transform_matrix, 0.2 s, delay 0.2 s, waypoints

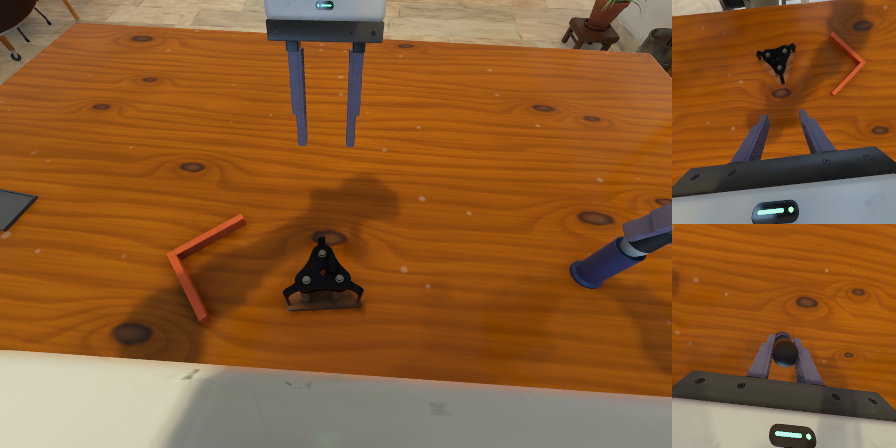R 366 -383 127, 26 -1 -97, -4 -100 0, 33. L 479 40 160, -31 -1 -95, -3 100 1, 56. Base. Head 4 57. Camera 140 5 452, 54 3 -84, 6 -100 0
right matrix: 0.965 -0.038 0.260 0.366 -0.036 -0.999 -0.013 -0.383 0.260 0.003 -0.966 0.127; gripper: 0.033
left matrix: -0.949 -0.033 -0.314 0.479 -0.033 0.999 -0.005 0.040 0.314 0.005 -0.950 0.160; gripper: 0.056
base: 0.000 0.000 0.000
head: 0.064 0.994

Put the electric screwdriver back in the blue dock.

right matrix: 0.965 -0.034 0.259 0.366 -0.031 -0.999 -0.015 -0.383 0.259 0.006 -0.966 0.125; gripper: 0.052
left matrix: -0.949 -0.033 -0.315 0.479 -0.032 0.999 -0.007 0.040 0.315 0.003 -0.949 0.160
head: 0.063 0.986
